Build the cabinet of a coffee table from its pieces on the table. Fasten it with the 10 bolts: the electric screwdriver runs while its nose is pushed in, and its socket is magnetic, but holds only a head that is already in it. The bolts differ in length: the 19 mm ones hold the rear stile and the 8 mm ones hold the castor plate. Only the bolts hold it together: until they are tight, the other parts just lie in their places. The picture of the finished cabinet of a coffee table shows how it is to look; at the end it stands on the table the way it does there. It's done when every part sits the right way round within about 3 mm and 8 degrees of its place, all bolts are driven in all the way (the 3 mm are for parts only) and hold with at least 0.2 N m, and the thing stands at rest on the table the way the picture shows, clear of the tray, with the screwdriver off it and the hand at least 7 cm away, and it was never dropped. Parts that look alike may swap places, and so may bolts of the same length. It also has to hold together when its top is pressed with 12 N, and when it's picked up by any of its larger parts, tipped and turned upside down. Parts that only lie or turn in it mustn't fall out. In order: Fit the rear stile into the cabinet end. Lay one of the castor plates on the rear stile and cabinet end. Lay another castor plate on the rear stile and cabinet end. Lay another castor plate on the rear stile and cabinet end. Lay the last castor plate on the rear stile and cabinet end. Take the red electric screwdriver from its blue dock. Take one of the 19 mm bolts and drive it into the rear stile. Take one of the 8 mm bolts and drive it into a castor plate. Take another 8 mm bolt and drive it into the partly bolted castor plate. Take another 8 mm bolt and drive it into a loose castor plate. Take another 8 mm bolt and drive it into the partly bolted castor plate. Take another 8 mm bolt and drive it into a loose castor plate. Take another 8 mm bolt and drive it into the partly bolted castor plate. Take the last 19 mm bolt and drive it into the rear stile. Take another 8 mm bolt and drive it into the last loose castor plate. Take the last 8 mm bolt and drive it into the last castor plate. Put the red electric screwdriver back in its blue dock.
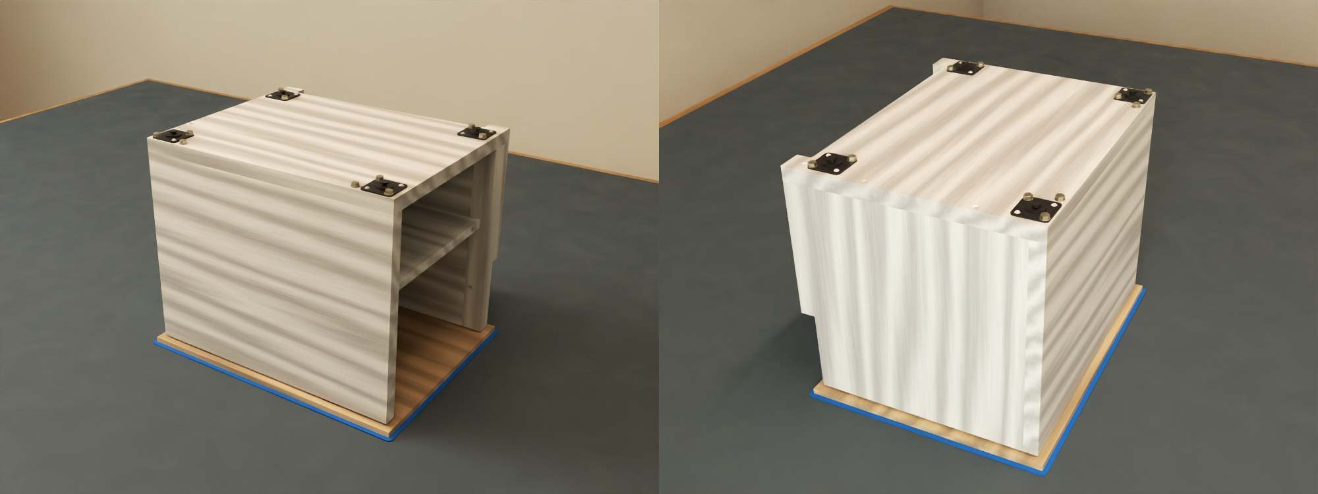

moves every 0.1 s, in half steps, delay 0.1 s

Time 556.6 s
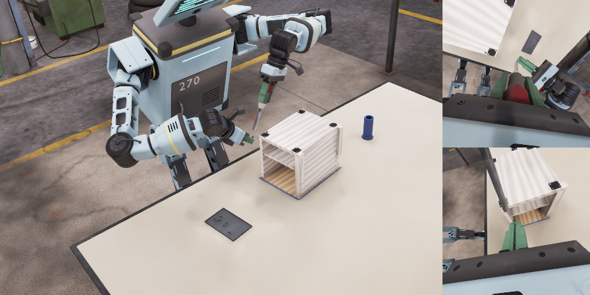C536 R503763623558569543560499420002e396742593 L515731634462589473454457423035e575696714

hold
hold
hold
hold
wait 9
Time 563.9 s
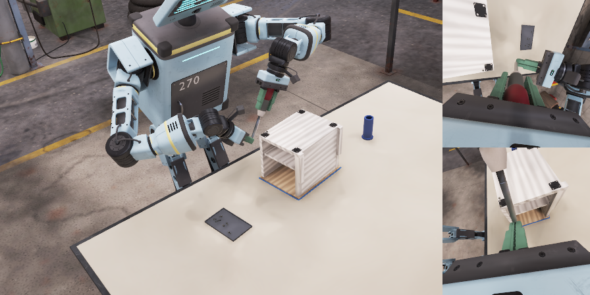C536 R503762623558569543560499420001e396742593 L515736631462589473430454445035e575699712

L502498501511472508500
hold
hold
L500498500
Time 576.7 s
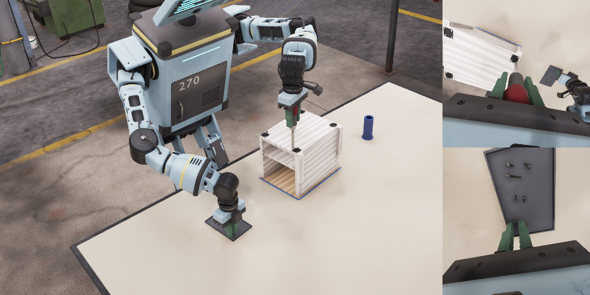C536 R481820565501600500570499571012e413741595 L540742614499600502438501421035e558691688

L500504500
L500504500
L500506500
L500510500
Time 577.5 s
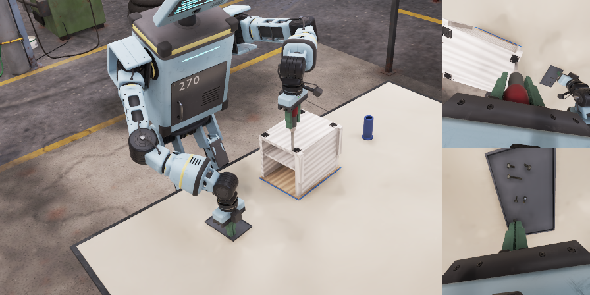C536 R480818566501600500571499571002e412739594 L539743614499600502438501421035e558692688

R517444537512534487500
R523440556520550482500
R528440570526562482500
R531440577527564483500
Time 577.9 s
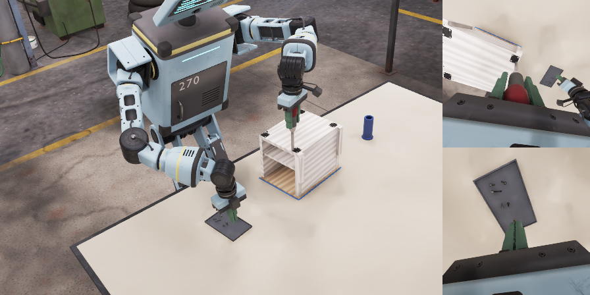C536 R484807573510599507585487551002e406738592 L539743614499600501438501421035e558692688

R531438577531564485500 L498508499
R529438576537562487500
R529440576538560488500
R529436573541560491500
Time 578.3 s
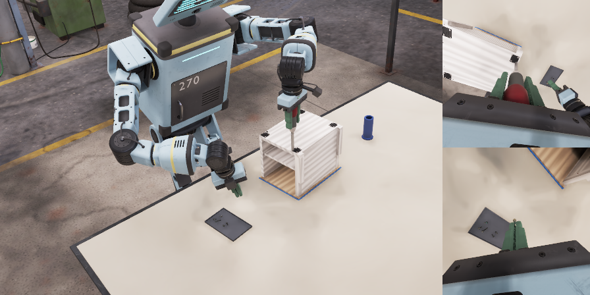C536 R490793591528594521596471501002e399739592 L539743614500600502438501421035e558692688

R530434574545558493500 L500508500
R529434573545556496500
R527438572548554498500
R528442570550550499500 L502508501
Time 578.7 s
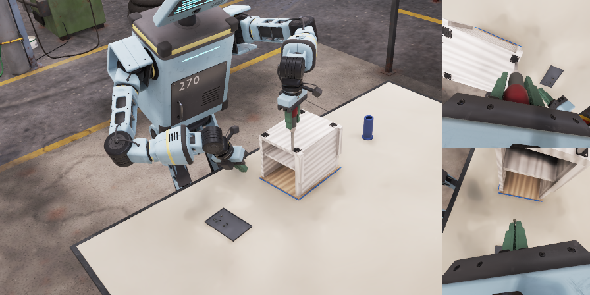C536 R496779607545583533583475450002e395741593 L539743614499600502438501421035e558692688

R527448562546542498500
R525454548534530500500
R519462531522518501500e508494496
R514470518 L502508501
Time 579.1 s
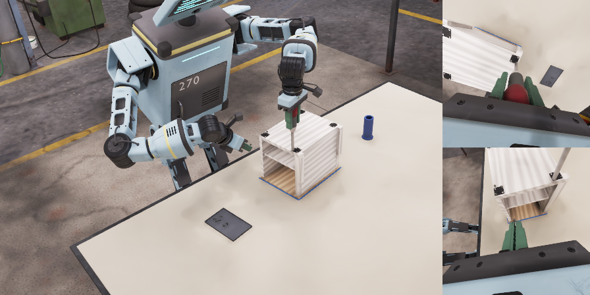C536 R502766622558570543561498421002e395742594 L539743614499600502438501421035e558692688

R507480507
R503490502 L499508502
hold
hold
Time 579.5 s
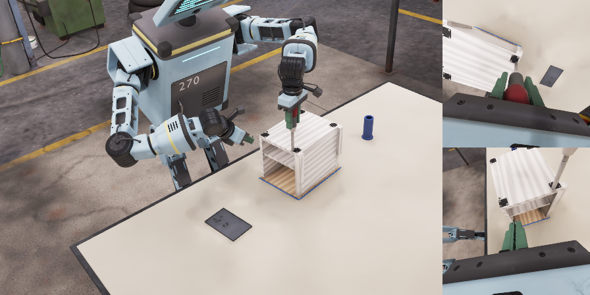C536 R503762623558569543560499420002e396741593 L539743614499600501438501421035e558692688

hold
L500508500
hold
L498510499
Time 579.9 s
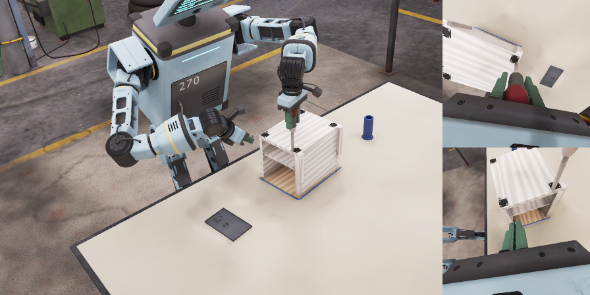C536 R503762623558569543560499420002e397741593 L539743614499600501438501421035e558692688

hold
hold
L500508500
hold
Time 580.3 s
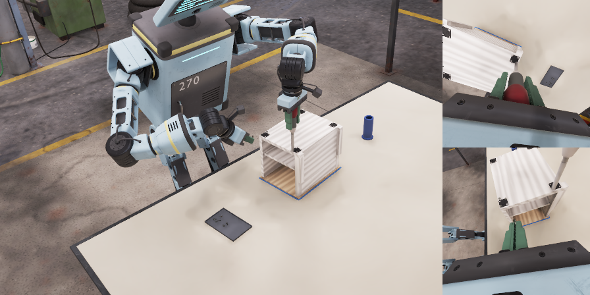C536 R503762623558569543560499420002e397741593 L539744614500600502438501421035e558692688

hold
hold
hold
L500510500
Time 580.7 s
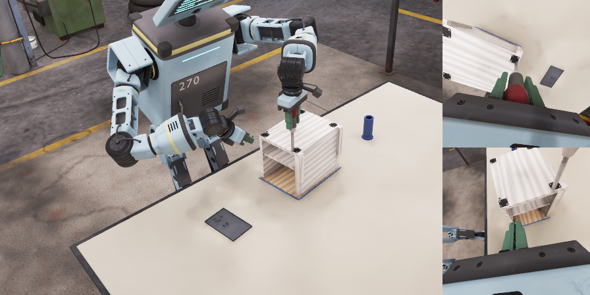C536 R503762623558569543560499420002e397741593 L539744614499600502438501421035e558692688

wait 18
L500508500
L500502500
L500492500
L500482500
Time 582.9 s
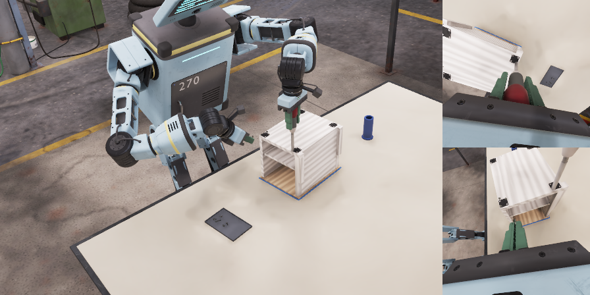C536 R503762623558569543560499420002e396741593 L539743614499600502438501421035e558692688

L499470502
L490454510498500503500
L478452521493498510500
L460462538485494521500e540486551
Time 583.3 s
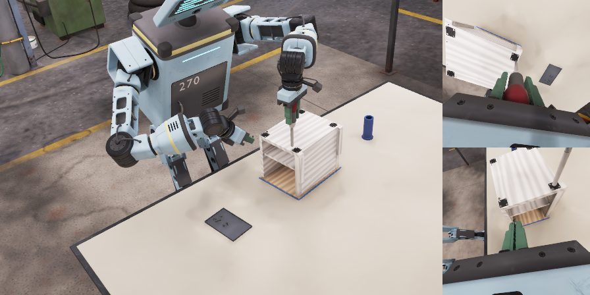C536 R503762623558569543560499420002e396741593 L538736615497600500438499421035e560688691

L440474555479494532500
L429482567477494535500
L427488566477492538500
L436490555481494533500
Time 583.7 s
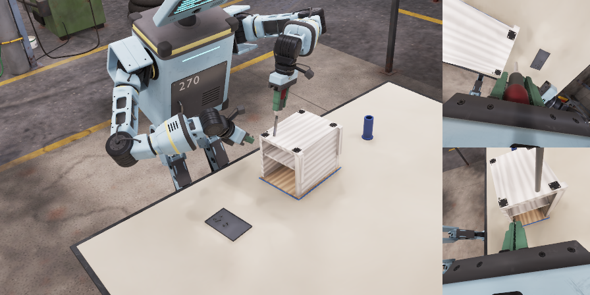C536 R503762623558569543560499420002e396741593 L525731627476596483446472421035e572691708

L449496542486496527500
L468506521493498517500
L483516503
L494514495
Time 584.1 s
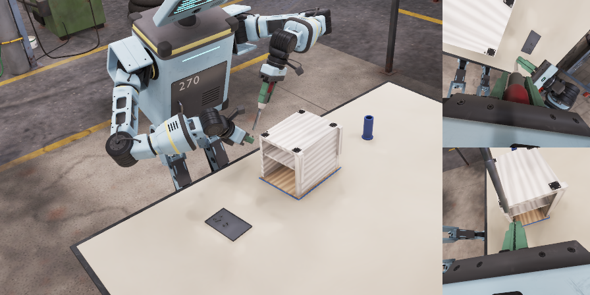C536 R503762623558569543560499420002e396741593 L515730635462589474454457422035e575695714

hold
hold
hold
hold
hold
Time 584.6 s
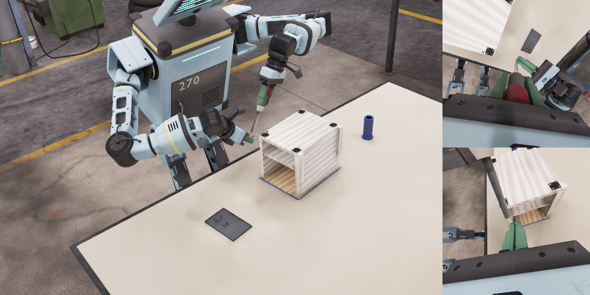C536 R503762623558569543560499420002e396741593 L515732634462589474454457422035e575696714

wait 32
L501500498
L503504492
L503510490
L503512490
L503508490
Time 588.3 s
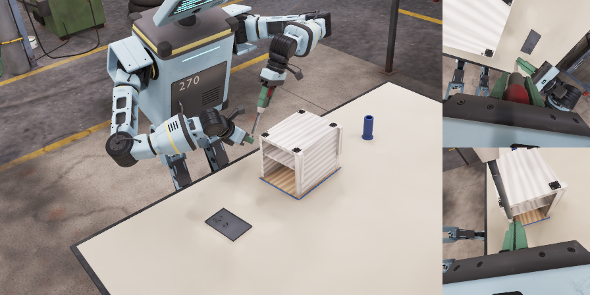C536 R503762623558569543560499420002e396741593 L515734632462589474453457423035e575697713

R500498500 L499504494
L498502499
hold
L501502498
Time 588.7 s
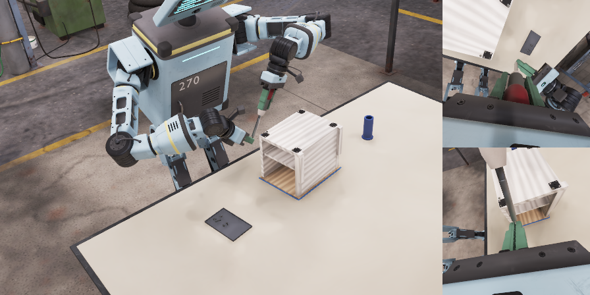C536 R503762623558569543560499420002e397741593 L515735631462589474454457423035e575697712

L503502500
L500502503
L499502504
L498502503
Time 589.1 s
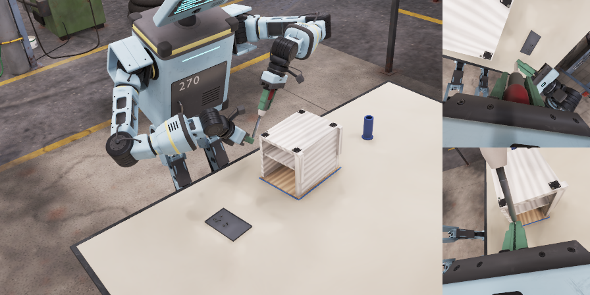C536 R503762623558569543560499420002e397741593 L516735631461588474454457423035e575698712

L496500502
L496500499
L497500498500500500500
L498500496
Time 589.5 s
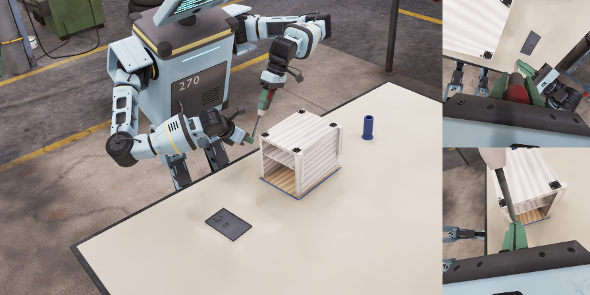C536 R503762623558569543560499420002e397741593 L515735631462589474454457423035e575697712

L501500496
R502498501501500498500 L502502497
L503502500
L502502501
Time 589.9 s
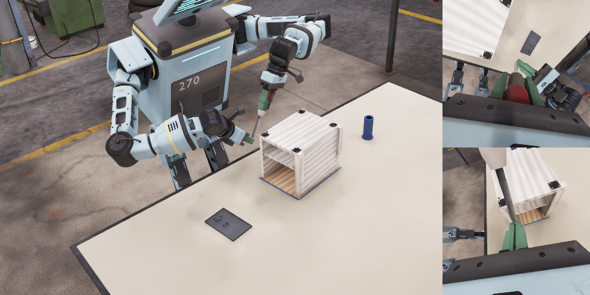C536 R503763623558569543560499420002e396741593 L515735631462589474454457422035e575698712

hold
hold
L498500499
L498500499492518494500
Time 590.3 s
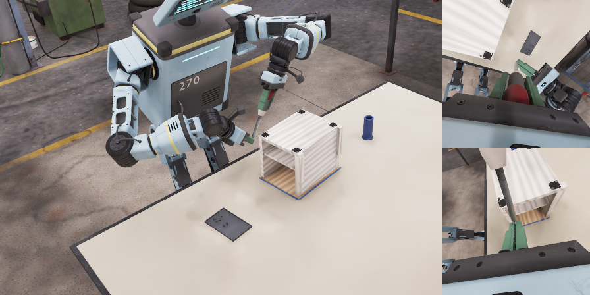C536 R503763623558569543560499420002e396741593 L516735631461588474454457423035e575698712

L497500498476554482500
L497500498464582474500e499508494
L498500499458592472500
L498502499458592472500
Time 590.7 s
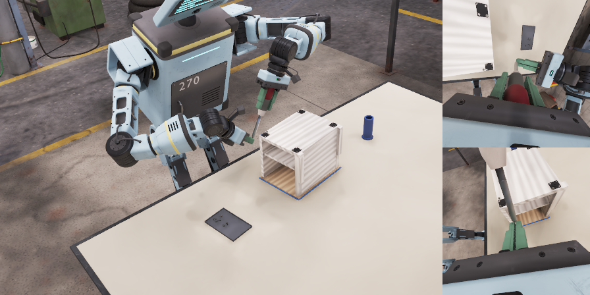C536 R503763623558569543560499420002e397741593 L515735631462589474416455470035e575700711

L498500499458592472500
L498500499475556484500
L500500500506482505500
L500500500531428522500e502484504
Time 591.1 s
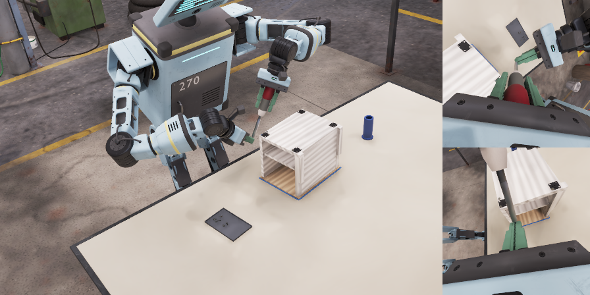C536 R503762623558569543560499420001e397741593 L515735631462589474408464512035e575702711

L501500498539410528500
L501498498540408527500
L500496500540406527500
L502500501531424522500
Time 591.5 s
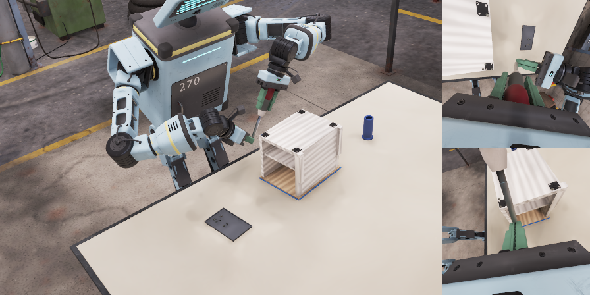C536 R503762623558569543560499420001e397742593 L515735631462589474439455435035e575698712

L502500501516462512500
hold
hold
hold
hold
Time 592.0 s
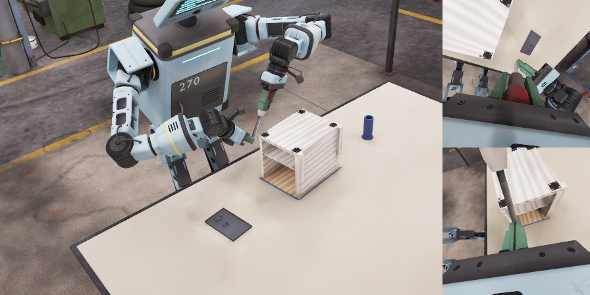C536 R503762623558569543560499420002e397742593 L515735631461588474453457423035e575698712

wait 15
R499502502500500500514
R499502502500500500510
R500500500
hold
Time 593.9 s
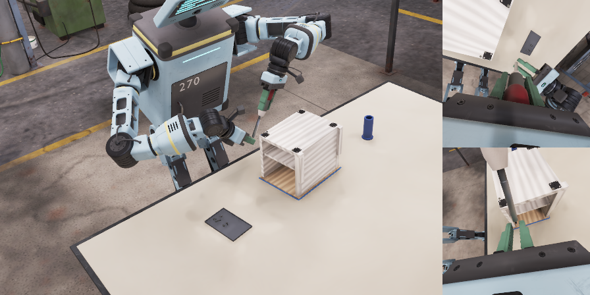C536 R503763623558569543560499420012e396742593 L515735631462589474453457423035e575698712

R497496498 L502494501
R492490494 L505486504
R483486485497498500500 L514480501502500497500
R473490473490494500500 L530480492504500491500
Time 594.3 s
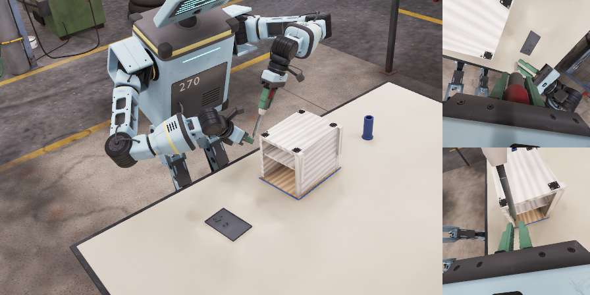C536 R501761622558569543560499420012e395740592 L517733631463589474453458422035e575696712

R466508458479484502500 L548482478509502484500
R467540447468472504500 L565490461516506475500
R472566440458462507503 L576496449520506470500e459464441
R473576438454456509500 L580500444521506468500
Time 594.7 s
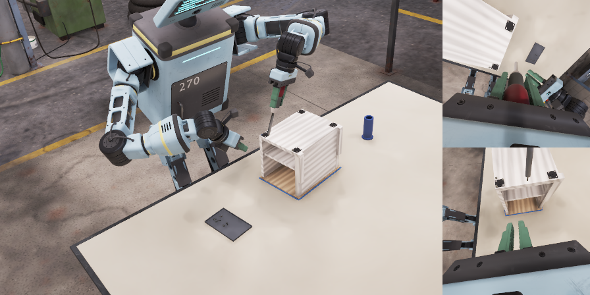C536 R495768611549580536575483436015e392738592 L531731624477596486445475420035e569691704

R474576437456454510495 L575502448521506468500
R473580436459452512500 L563512457518506471500
R471576434462450512500 L549514466514504478500
R468576435463450513500 L530522480507502487500
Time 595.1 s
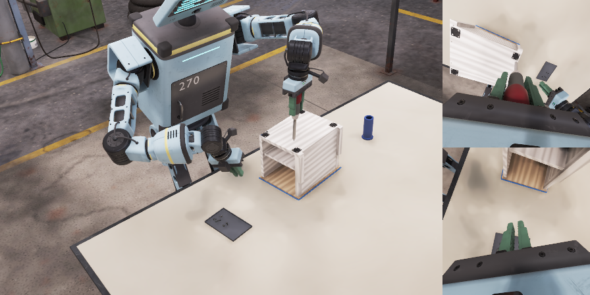C536 R490783598533591525592475469009e395737592 L544732615495600499439496421035e561687693

R467576434465448517500 L513528492502502494500
R465574433469446519500 L506524499
R467572434472446519500 L500516500
R469568438476450520503
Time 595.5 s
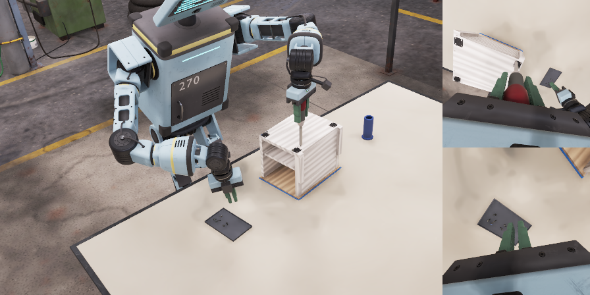C536 R482802581512599509597487519009e401738592 L546738613499600501438500422035e558690689

R474560447480460518503
R486552465486474512496 L500498500
R495542484495486506500
R498532496
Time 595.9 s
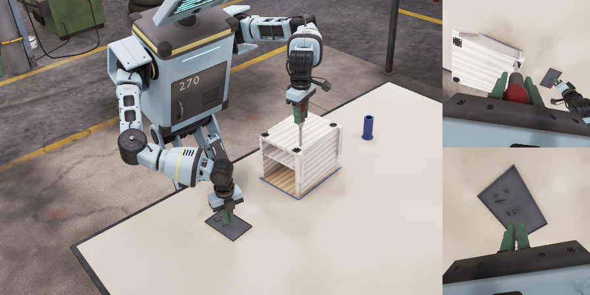C536 R478814573501600501591499541006e406740593 L546738613499600501438500422035e558690689

R499522502
R499512502
hold
hold
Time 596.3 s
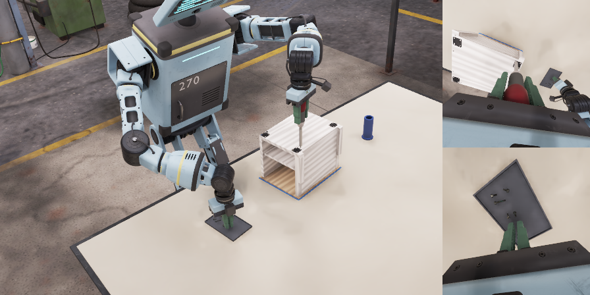C536 R478817573501600501591499541006e407741594 L546738613499600501438500422035e558690689

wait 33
R502502501 L499500502
R500506503497504500500 L500506503
R499508504497506500500 L503510502
R499508502500506500500 L502508501
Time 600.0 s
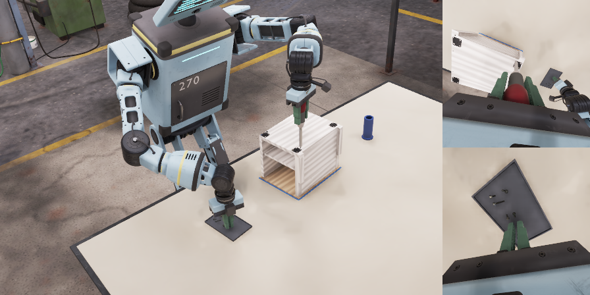C536 R478818573501600500592500539006e407741594 L546739614499600501438501422035e559690689

R500506500 L499506502
R502504501 L499504502
R500504503 L500504500
R500504500 L500502500
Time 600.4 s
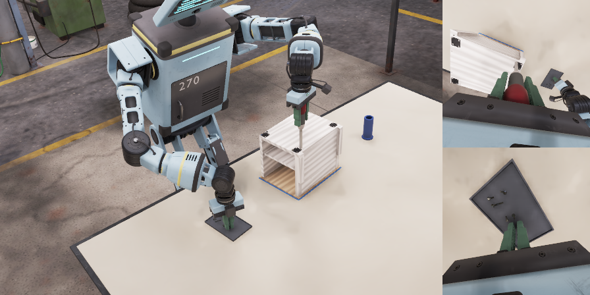C536 R478819574501600500593499537006e407742594 L547741614499600501438500422035e559691690

R499504502 L498504499
R499504504
R498502506
R498500506
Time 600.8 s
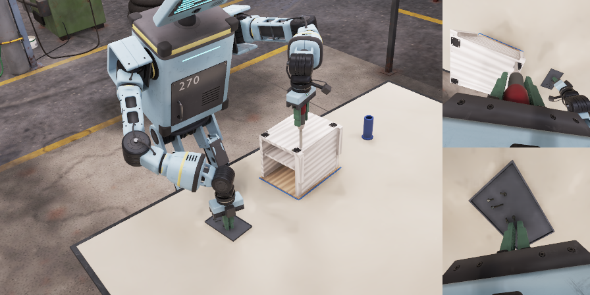C536 R478820574501600500593499537006e407742595 L546741614499600501438501422035e559691689

R498500506
R496500505
R496502505
hold
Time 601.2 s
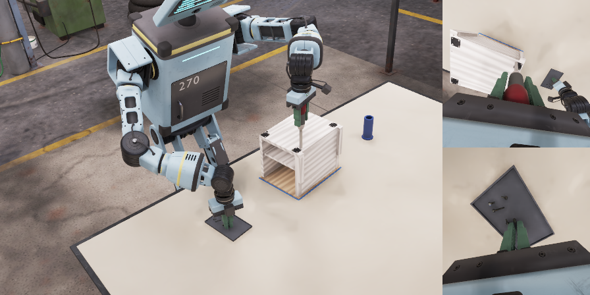C536 R477820575501600500593499537006e406742594 L546741614499600501438501422035e559691689

hold
hold
hold
hold
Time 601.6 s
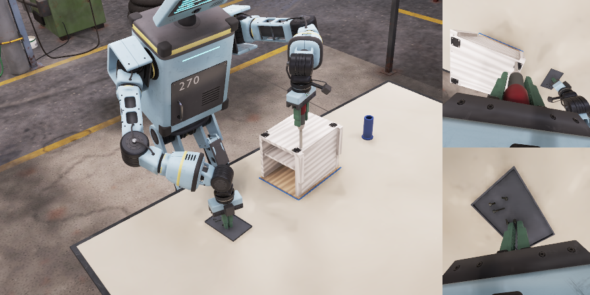C536 R477820576501600500593499537006e406742594 L546741614499600501438501422035e559691689

hold
hold
hold
hold
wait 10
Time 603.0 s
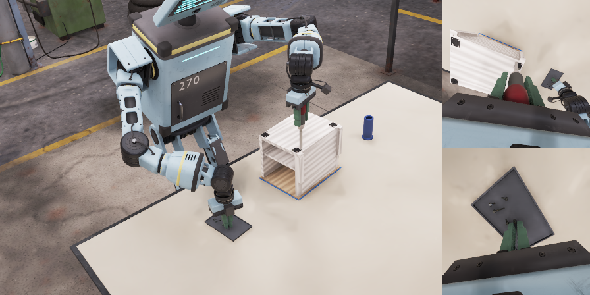C536 R477820576501600500593499537006e406742594 L546741614499600501438501422035e559691689

hold
hold
hold
hold
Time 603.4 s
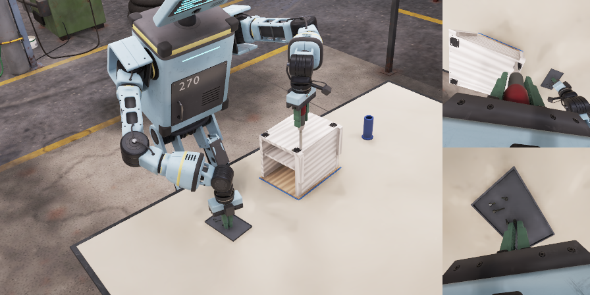C536 R477820576501600500593499537006e406742594 L546742614499600501438500422035e559692689

hold
hold
hold
hold
R500502500500500500503
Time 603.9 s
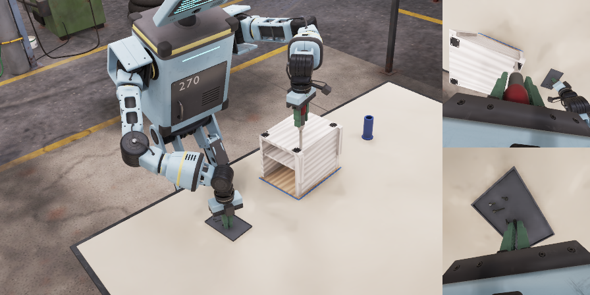C536 R477820576501600500593499537006e406742594 L546742614499600501438500422035e559691690

R500502500500500500503 L500500500
R500502500500500500491 L500502500
L500504500
L499506502
